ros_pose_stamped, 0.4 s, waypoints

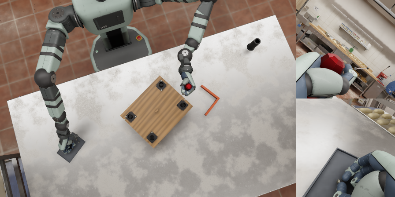R 654 -436 4, 40 27 -88, 52 -86 -3, 0, tips 14 31 91, 16 48 91, 6 36 62, -8 34 55. L 604 194 373, 57 -82 9, -82 -57 -8, 0, tips 30 -55 86, 16 -29 60, 5 -28 60, -8 -25 56. Base. Camera 723 6 1418, -15 5 -99, 32 95 0
right_pose: {position: {x: 0.6539, y: -0.4365, z: 0.0040}, orientation: {x: -0.934, y: -0.256, z: -0.236, w: 0.080}}
right_gripper: {position: 0.0000}
right_thumb: {thumb_x: 0.0144, thumb_y: 0.0309, thumb_z: 0.0905}
right_index: {index_x: 0.0157, index_y: 0.0478, index_z: 0.0913}
right_middle: {middle_x: 0.0057, middle_y: 0.0364, middle_z: 0.0620}
right_ring: {ring_x: -0.0080, ring_y: 0.0337, ring_z: 0.0555}
left_pose: {position: {x: 0.6040, y: 0.1945, z: 0.3726}, orientation: {x: 0.585, y: -0.338, z: 0.666, w: 0.316}}
left_gripper: {position: 0.0000}
left_thumb: {thumb_x: 0.0304, thumb_y: -0.0549, thumb_z: 0.0855}
left_index: {index_x: 0.0164, index_y: -0.0289, index_z: 0.0603}
left_middle: {middle_x: 0.0052, middle_y: -0.0278, middle_z: 0.0598}
left_ring: {ring_x: -0.0075, ring_y: -0.0250, ring_z: 0.0557}
base: {forward: 0.0000, left: 0.0000, turn_left: 0.000}

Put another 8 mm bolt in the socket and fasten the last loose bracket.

right_pose: {position: {x: 0.6541, y: -0.4368, z: 0.0001}, orientation: {x: -0.934, y: -0.256, z: -0.236, w: 0.079}}
right_thumb: {thumb_x: 0.0147, thumb_y: 0.0312, thumb_z: 0.0903}
right_index: {index_x: 0.0155, index_y: 0.0472, index_z: 0.0907}
right_middle: {middle_x: 0.0057, middle_y: 0.0364, middle_z: 0.0622}
right_ring: {ring_x: -0.0079, ring_y: 0.0337, ring_z: 0.0556}
left_pose: {position: {x: 0.6040, y: 0.1944, z: 0.3729}, orientation: {x: 0.586, y: -0.339, z: 0.665, w: 0.315}}
left_thumb: {thumb_x: 0.0289, thumb_y: -0.0589, thumb_z: 0.0833}
left_index: {index_x: 0.0184, index_y: -0.0379, index_z: 0.0463}
left_middle: {middle_x: 0.0043, middle_y: -0.0378, middle_z: 0.0498}
left_ring: {ring_x: -0.0082, ring_y: -0.0351, ring_z: 0.0428}
